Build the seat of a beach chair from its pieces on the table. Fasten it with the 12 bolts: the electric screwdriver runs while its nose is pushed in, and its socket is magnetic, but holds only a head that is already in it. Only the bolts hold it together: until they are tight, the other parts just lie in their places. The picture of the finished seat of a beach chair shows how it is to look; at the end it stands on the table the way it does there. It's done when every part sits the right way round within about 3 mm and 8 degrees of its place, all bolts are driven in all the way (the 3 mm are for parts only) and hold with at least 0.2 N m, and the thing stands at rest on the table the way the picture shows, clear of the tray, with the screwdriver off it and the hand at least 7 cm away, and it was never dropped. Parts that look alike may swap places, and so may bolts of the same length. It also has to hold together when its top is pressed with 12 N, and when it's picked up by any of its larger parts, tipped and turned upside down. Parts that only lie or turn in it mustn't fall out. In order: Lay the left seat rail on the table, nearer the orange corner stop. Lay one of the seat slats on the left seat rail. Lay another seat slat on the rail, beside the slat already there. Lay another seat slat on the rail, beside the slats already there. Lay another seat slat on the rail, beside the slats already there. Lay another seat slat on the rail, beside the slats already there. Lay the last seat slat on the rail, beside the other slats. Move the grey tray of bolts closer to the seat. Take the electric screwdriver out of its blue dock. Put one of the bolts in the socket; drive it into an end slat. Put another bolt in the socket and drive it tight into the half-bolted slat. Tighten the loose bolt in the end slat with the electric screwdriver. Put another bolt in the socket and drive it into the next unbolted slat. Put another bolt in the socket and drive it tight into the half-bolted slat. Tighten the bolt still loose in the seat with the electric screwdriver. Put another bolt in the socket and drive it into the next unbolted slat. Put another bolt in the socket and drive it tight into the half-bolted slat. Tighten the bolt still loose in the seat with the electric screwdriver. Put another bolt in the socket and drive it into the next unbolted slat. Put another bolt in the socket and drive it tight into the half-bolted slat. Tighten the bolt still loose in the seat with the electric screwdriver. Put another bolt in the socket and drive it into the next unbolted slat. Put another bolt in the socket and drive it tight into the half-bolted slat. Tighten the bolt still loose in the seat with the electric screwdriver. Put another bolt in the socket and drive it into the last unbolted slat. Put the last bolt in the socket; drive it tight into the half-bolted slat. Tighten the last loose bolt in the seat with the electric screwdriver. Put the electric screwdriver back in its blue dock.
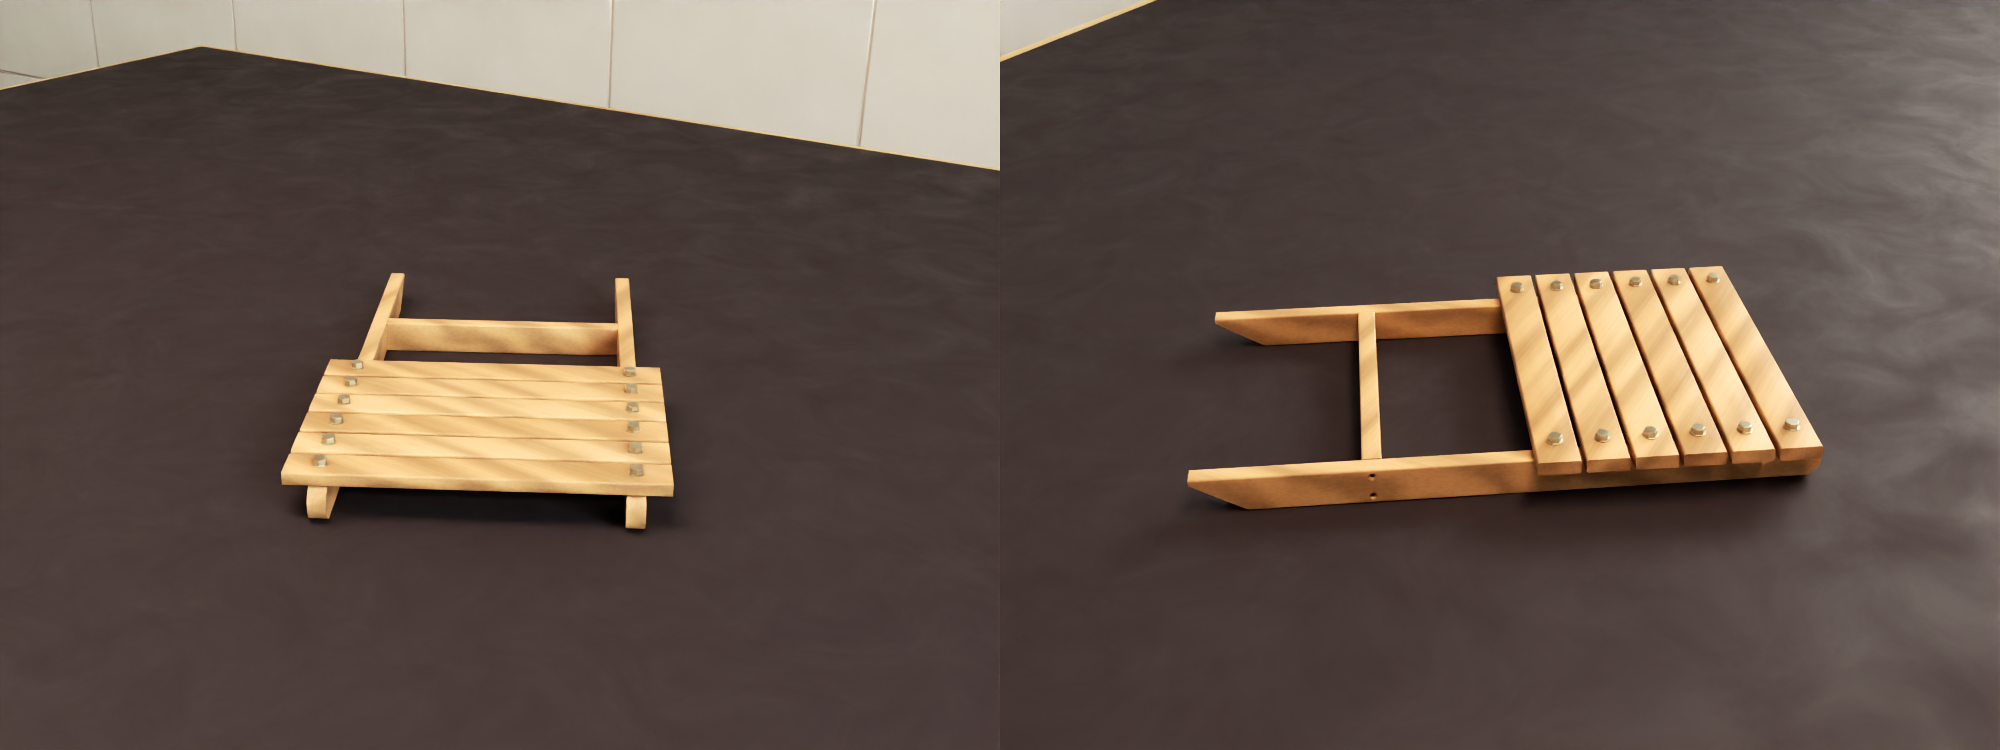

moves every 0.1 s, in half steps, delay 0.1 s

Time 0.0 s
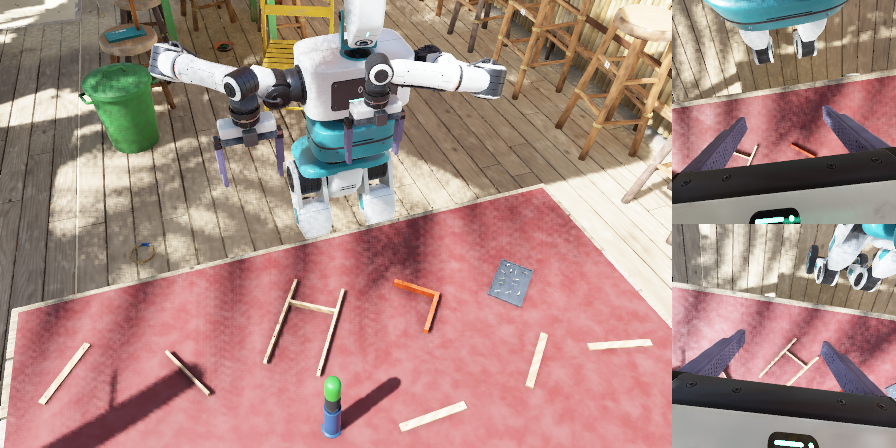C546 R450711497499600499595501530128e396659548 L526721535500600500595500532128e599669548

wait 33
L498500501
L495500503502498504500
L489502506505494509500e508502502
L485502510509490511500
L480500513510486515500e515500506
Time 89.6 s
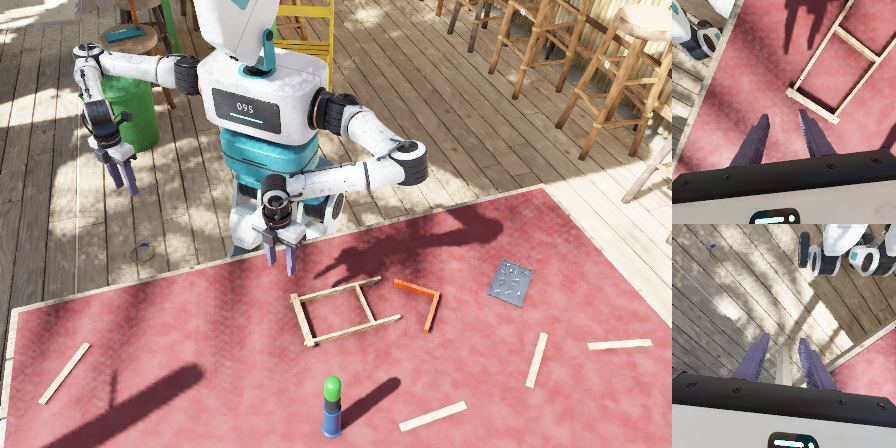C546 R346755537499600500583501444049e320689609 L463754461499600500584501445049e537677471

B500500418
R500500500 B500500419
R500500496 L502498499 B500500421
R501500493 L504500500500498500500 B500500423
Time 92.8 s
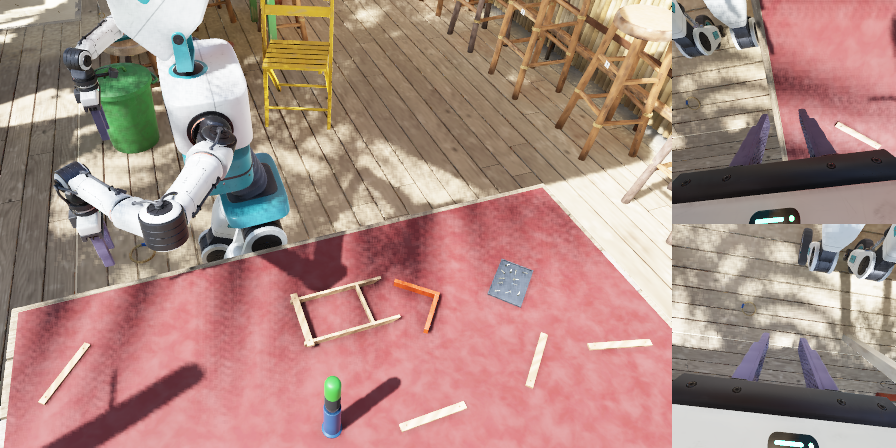C546 R310755603500600501530501405049e335685674 L354754471499600500531500405049e416681428

hold
hold
hold
hold
hold
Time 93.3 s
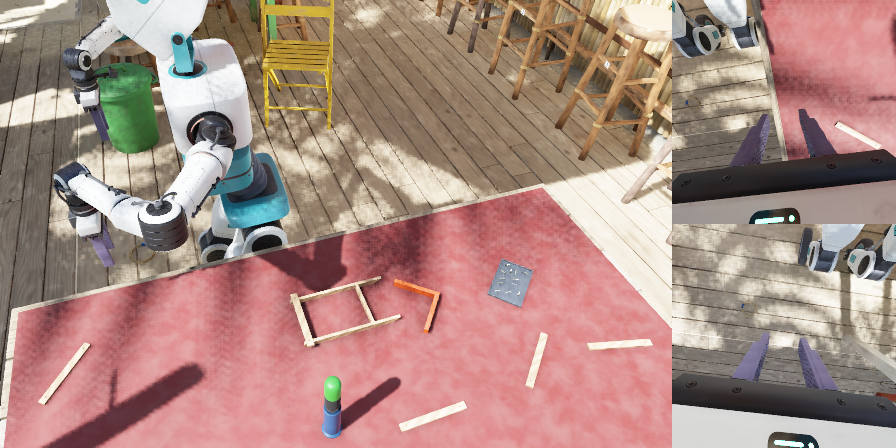C546 R310755602500600501530501404049e335685674 L354754471499600500531500405049e415681428

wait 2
L498502492500498500500
L494506481500492500500
L488514461500484500500
L482522442500478500500
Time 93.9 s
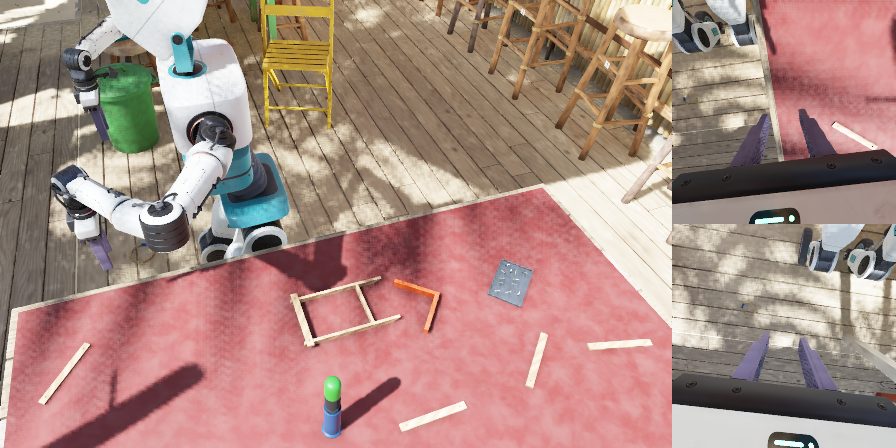C546 R310755602500600501530501404049e335685674 L352755467499600500535500406049e416681428

L477526426500472500500
L473528419500468500500
L472528415498468501500
L472526415498468501500
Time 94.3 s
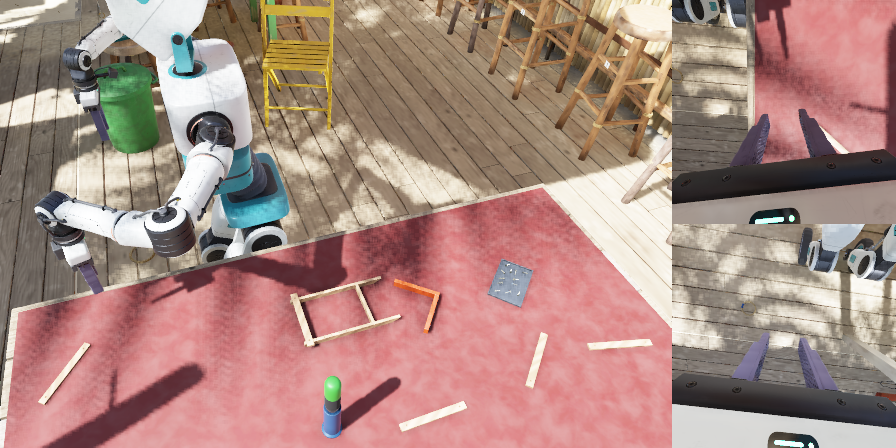C546 R310755602500600501530501404049e335685674 L347761451500600501555501416049e418684427

L472526415498468501500e488502502
L472528415498468501500
L472528415498468501500
L473528417498468501500
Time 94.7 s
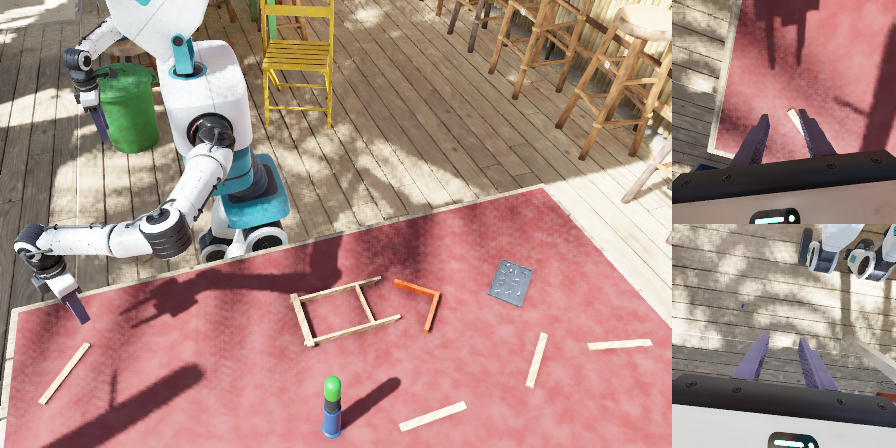C546 R310755602500600501530501404049e335685674 L341767432500600500574500432049e416686427

L473528417498468501500
L470528416498468501500
L472528420498470501500
L474526423498472501500e449512515
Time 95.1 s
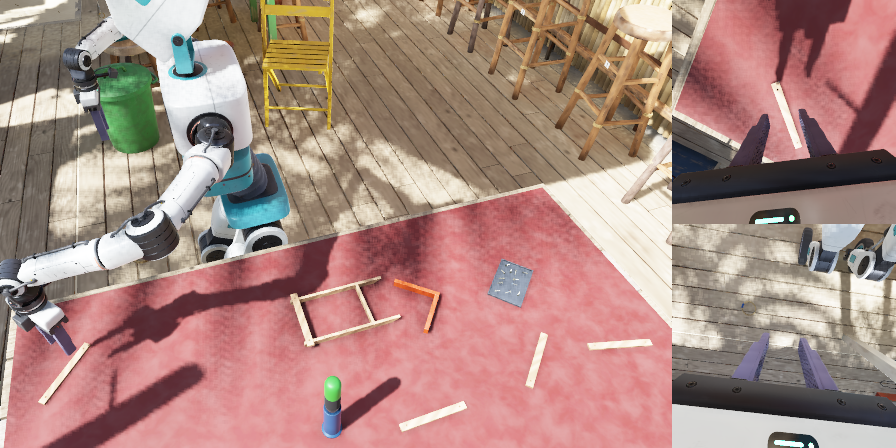C546 R310755602500600501530501404049e335685674 L336773413500600500588500453049e408688429

L478522439498476501500
L484516459498484501500
L492510477498492501500
L495502491
